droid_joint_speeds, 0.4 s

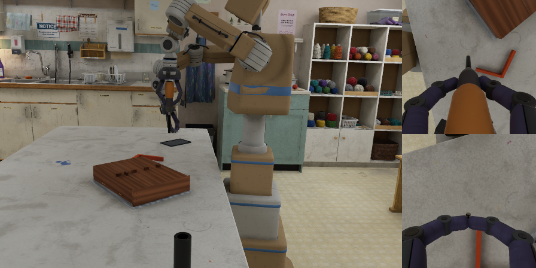R joints 91 -12 -117 54 -72 35 76, 358 -41 136, -33 6 -94, 16 99 0, 0, tips 0 -8 130, 0 5 130. L joints 122 4 -110 97 -67 27 14, 367 76 295, 1 -3 -100, 99 17 0, 23, tips 0 19 145, 0 -20 145. Torso joints 548. Base. Camera 63 1544 506, 11 -97 -23, -99 -12 3

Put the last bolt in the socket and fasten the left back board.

[-0.14, -0.14, -0.43, -0.62, 0.23, 0.89, 0.26, 1.00, 0.000, 0.005, -0.003, 0.000, -0.006, -0.004, 0.00, 0.00, 0.00, 0.00, 0.00, 0.00, 0.00, 0.94, 0.000, 0.000, 0.000, 0.000, 0.000, 0.000, 0.001, 0.000, 0.000, 0.000]
